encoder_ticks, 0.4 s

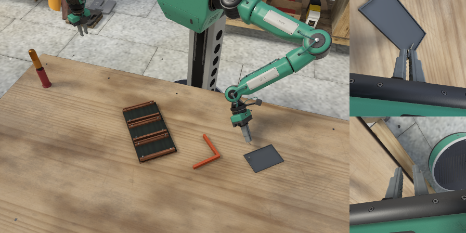R joints 45 83 -52 122 -98 86 130, 431 -440 160, 0 0 -100, -100 5 0, 18. L joints 54 88 -96 122 16 -80 -18, 403 602 66, 32 69 -65, 89 0 45, 6. Torso joints 631. Base. Camera 1186 827 1122, -49 -40 -77, -64 77 0
2556,2998,1454,3435,931,3031,3527,18,2668,3053,961,3441,2234,1137,1839,6,631,0,0,2048

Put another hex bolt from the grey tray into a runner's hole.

2556,2998,1454,3435,932,3031,3527,18,2681,2956,1028,3465,2320,1057,2130,4,631,0,0,2048
